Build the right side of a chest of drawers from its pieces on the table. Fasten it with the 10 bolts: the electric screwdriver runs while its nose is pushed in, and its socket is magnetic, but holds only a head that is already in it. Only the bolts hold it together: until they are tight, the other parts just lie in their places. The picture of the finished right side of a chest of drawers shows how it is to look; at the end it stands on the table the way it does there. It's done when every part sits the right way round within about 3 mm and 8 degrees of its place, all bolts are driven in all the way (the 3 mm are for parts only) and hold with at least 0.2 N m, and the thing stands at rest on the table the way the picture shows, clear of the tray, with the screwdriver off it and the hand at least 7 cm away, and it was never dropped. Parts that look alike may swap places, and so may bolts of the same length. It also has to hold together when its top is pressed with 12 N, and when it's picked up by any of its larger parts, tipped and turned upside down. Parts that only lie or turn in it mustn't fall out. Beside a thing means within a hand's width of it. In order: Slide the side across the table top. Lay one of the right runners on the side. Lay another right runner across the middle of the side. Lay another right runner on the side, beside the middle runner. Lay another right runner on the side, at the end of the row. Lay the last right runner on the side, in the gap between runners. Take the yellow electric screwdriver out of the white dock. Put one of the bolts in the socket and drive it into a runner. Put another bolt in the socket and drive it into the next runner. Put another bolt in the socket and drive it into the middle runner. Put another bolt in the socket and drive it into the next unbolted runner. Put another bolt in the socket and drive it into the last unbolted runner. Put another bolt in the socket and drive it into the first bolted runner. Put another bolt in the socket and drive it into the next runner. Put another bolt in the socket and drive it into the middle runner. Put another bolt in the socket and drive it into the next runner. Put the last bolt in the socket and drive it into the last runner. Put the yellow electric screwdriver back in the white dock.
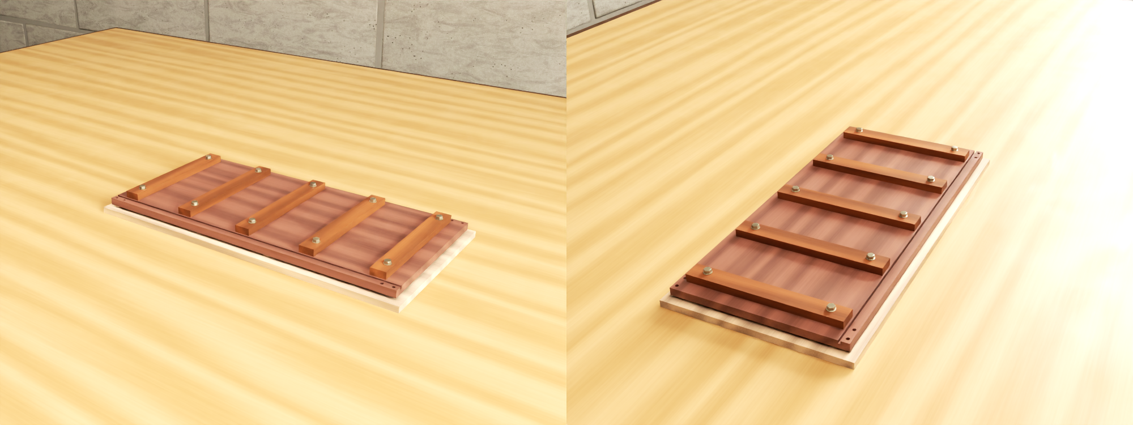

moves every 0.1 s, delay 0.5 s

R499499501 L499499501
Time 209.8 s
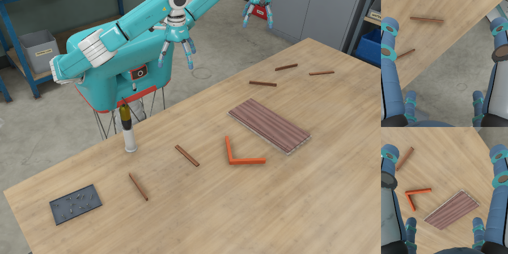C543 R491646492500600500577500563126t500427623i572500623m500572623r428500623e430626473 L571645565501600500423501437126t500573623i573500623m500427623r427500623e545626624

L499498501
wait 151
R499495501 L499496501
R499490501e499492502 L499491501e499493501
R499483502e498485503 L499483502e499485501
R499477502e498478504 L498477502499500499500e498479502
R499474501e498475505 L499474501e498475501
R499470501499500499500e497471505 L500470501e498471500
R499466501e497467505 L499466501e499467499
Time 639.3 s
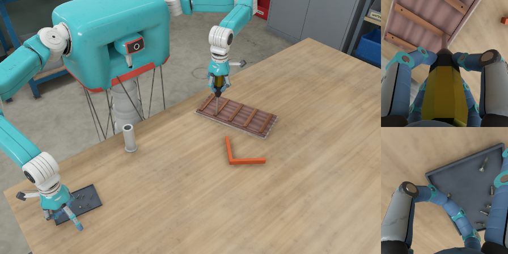C543 R404719384500600500561500579000t500495611i589500615m500506611r414500616e351645430 L529687505500600498572499430027t500521620i521500621m500482620r481500620e558629572

Lt501475484i461504470m507532476r533505475
Lt501475484i461504470m507532476r533505475
Lt501475484i461504470m507532476r533505475
Lt501475484i461504470m507532476r533505475
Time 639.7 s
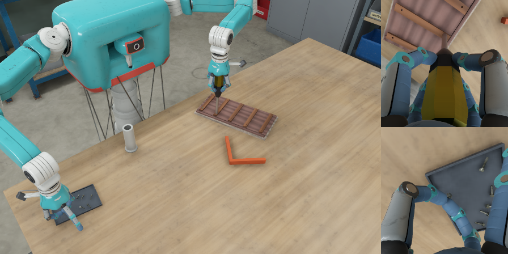C543 R404719384500600500561500579000t500495611i589500615m500506611r414500616e351645430 L529687505500600498572499430027t500521620i521500621m500482620r481500620e558629572

Lt501475484i461504470m507532476r533505475
Lt501475484i461504470m507532476r533505475
Lt501475484i461504470m507532476r533505475
Lt501475484i461504470m507532476r533505475
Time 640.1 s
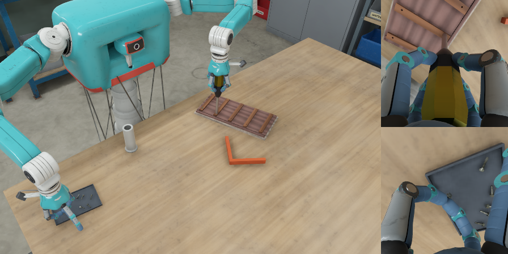C543 R404719384500600500561500579000t500495611i589500615m500506611r414500616e351645430 L529687505500600498572499430027t500521620i521500621m500482620r481500620e558629572

Lt501475484i461504470m507532476r533505475
R500497500 Lt501475484i461504470m507532476r533505475
R500494500 Lt501475484i461504470m507532476r533505475
R500488501500499500500 L500503501t501475484i461504470m507532476r533505475
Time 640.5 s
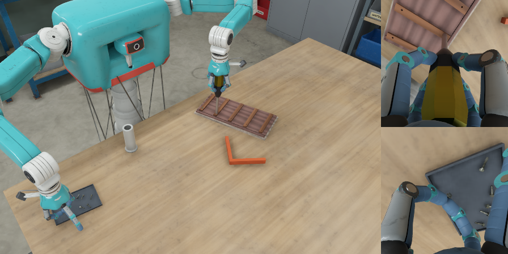C543 R404719384500600500561500579000t500495611i589500615m500506611r414500616e351645430 L529687505500600498572499430027t500521620i521500621m500482620r481500620e558629572

R501480502500498500500 L500501501501500501500t501475484i461504470m507532476r533505475
R504473505501494499500 L500500501t501475484i461504470m507532476r533505475
R508468511501487497500 L500499501t501475484i461504470m507532476r533505475
R514466519502478496500 L501499502500500502500t501475484i461504470m507532476r533505475
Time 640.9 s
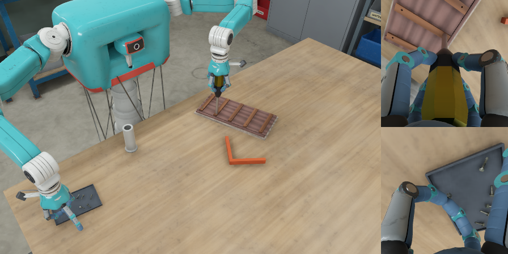C543 R404719384500600500561500579000t500495611i589500615m500506611r414500616e351645430 L529687505500600498572499430027t500521620i521500621m500482620r481500620e558629572

R521466527502469495500 L503499503499500503500t501475484i461504470m507532476r533505475
R526468531501464493500 L505500504498500504500t501475484i461504470m507532477r533505475
R527469532501462492500 L506500505497500505500t501475484i461504469m507532476r533505475
R527470532500461491500 L507500505497500506500t501475484i461504469m507532476r533505475
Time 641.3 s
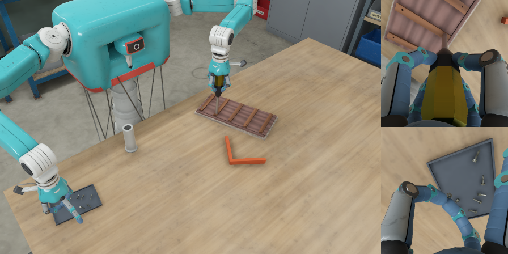C543 R405710385501600501555499583000t500495611i589500615m500506611r414500616e350641431 L529687505500600499572500430027t500521620i521500621m500482620r481500620e558629572

R526471532499461491500 L508501506496500507500t501475484i461504469m507532476r533505475
R526472531498461490500 L508501506496500507500t501475484i461504469m507532476r533505475
R526473532498461489500 L508502506496500507500t501475484i461504469m507532476r533505475
R526478533497461489500 L508502506497500506500t501475484i461504469m506532476r533505475
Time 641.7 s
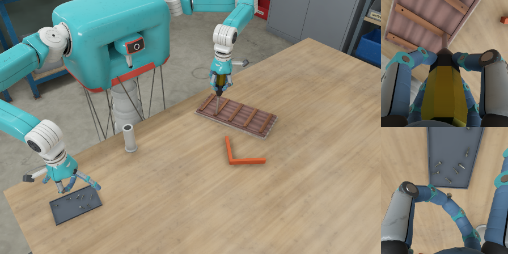C543 R414697397509600505512494599000t500495611i589500615m500506611r414500616e348636432 L531686505495600497572501430027t500521620i521500621m500482620r481500620e559629574

R526485534495461488500 L507502506497500506500t501475484i461504469m506532476r533505475
R527491534494461487500 L508503506496500507500t501475484i461504469m506532476r533505475
R527496534493461487500 L508503506496500507500t501475484i460504469m506532476r533505475
R527499534492462487500 L508503506496500506500t501475484i461504469m506532476r533505475
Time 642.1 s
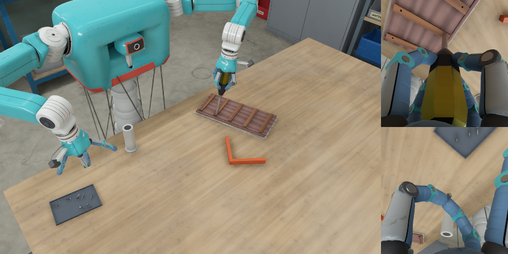C543 R424686409517598509461498592000t500495611i589500615m500506611r414500616e348633432 L534686507487599492571504430027t500521620i521500621m500482620r481500620e561631581

R528500532491462486500 L507503505497501506500t501475484i461504469m506532476r533505475
R528500533491462485500m500498499e515511495 L507503505497501506500t501475484i461504469m506532476r533505475
R528498533490463484500 L507503505496500507500t501475484i460504469m506532476r533505475
R528497533489463484500 L507502506496500506500t501475484i460504469m506532476r533505475
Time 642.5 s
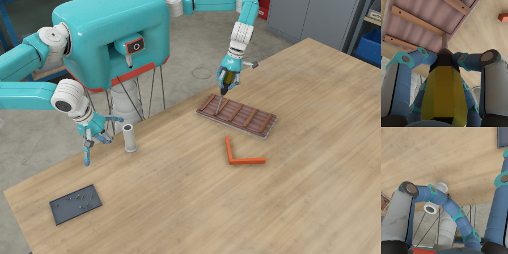C543 R437680425528595516414517549000t500495611i589500615m500506611r414500616e351635430 L537687509476596485571507430027t500521620i521500621m500482620r481500620e562633588

R528497534487464483500 L506500505497500506500t501475484i461504469m506532476r533505475
R528497534487465482500 L505496504497500506500t501475484i460504469m506532476r533505475
R528498534486465482500 L504493504497500505500t501475484i461504469m506532476r533505475
R528498534485466482500 L503488503498500503500t501475484i461504469m506532476r533505475
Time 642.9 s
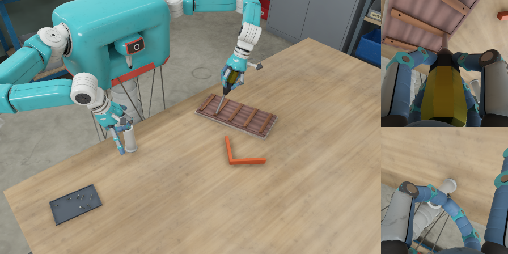C543 R449680439536591522408539493000t500495611i589500615m500506611r414500616e357640428 L540688511468593480570509429027t500521620i521500621m500482620r481500620e562636593

R528498534484466481500 L502485502499500502500t501475484i461504469m506532476r533505475
R527499533483467481500 L500483500499499502500t501475484i461504469m506532476r533505475
R527499534482468480500 L497484500500498503500t501475484i461504469m506532476r533505475
R526501533482470480500 L493486499500495506500t501475484i461504469m506532476r533505475
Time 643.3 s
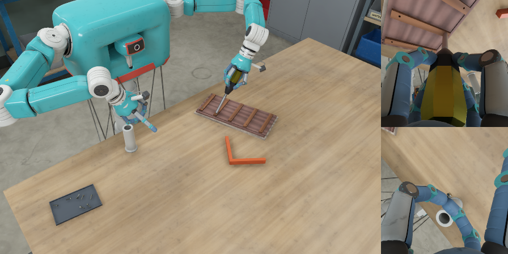C543 R462680453546585527438552441000t500495611i589500615m500506611r414500616e366646426 L543689513459588476569512429027t500521620i521500621m500482620r481500620e562638598

R524507530483472481500 L489489498501491510500t501475484i461504469m506532476r533505475
R520517526485476484500 L485493497501489514500t501475484i460504469m506532476r533505475
R516528522487481486500 L483495496502487516500t501475484i460504469m506532476r533505475
R513534518489485488500 L481496496503487518500t501475484i461504469m506532476r533505475
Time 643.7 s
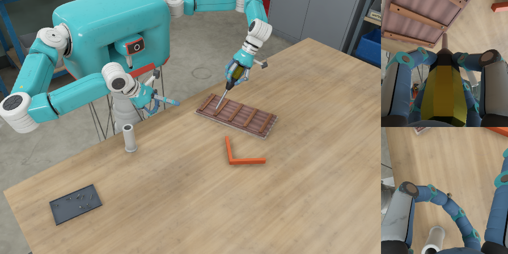C543 R475680467553578532490543411000t500495611i589500615m500506611r414500616e378652426 L543683513456586474569514429027t500521620i521500621m500482620r481500620e562637599

R510535514491488491500 L481497496503487519500t501475484i461504469m506532476r533505475
R507529510493491493500 L481497495503488518500t501475484i460504469m506532476r533505475e500506504
R505519507496495496500e502509504 L482497494503490516500t501475484i460504469m506532476r533505475
R502509504498498498500 L482496493502493512500t501475484i460504469m506532476r533505475
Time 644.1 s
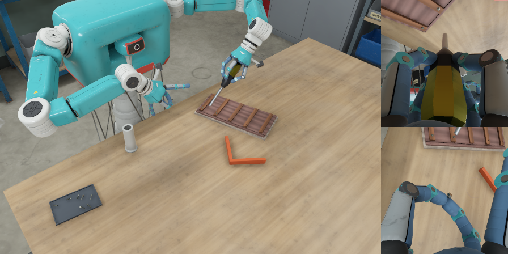C543 R485685479560572536535518408000t500495611i589500615m500506611r414500616e389659428 L538680512446578469575527439027t500521620i521500621m500482620r481500620e562637600

L483495493501496507500t501475484i461504469m506532476r533505475
R499501501 L483496493501498504500t501475484i461504469m506532476r533505475
R499499500500500500500 L483494492t501475484i461504469m506532476r533505475
L485495492t501475484i460504469m506532476r533505475
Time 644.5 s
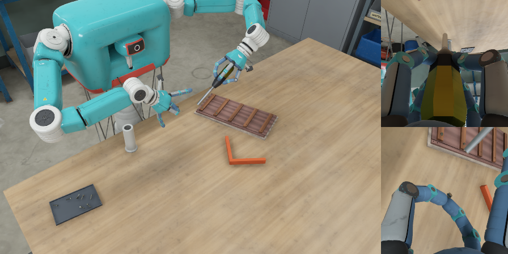C543 R490699485562568538551502414000t500495611i589500615m500506611r414500616e392669432 L530680509434564461574549455027t500521620i521500622m500482620r481500620e562640602

L487495493t501475484i460504469m506532476r533505475
L489496495t501475484i461504469m506532476r533505475
L492497497t501475484i461504469m506532476r533505475
L495497498t501475484i461504469m506532476r533505475
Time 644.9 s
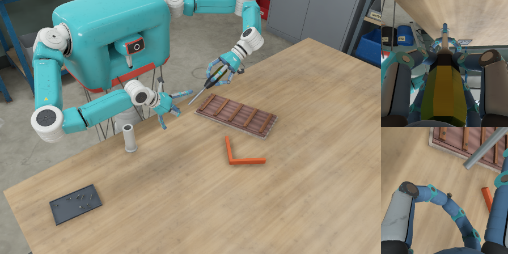C543 R490701485563568538551500414000t500495611i589500615m500506611r414500616e392669432 L523679505430558458571558460027t500521620i521500621m500482620r481500620e562642601

L497497499t501475484i460504469m507532476r533505475
L498498500t501475484i460504469m507532476r533505475
Lt501475484i461504469m507532476r533505475
Lt501475484i461504469m507532476r533505475
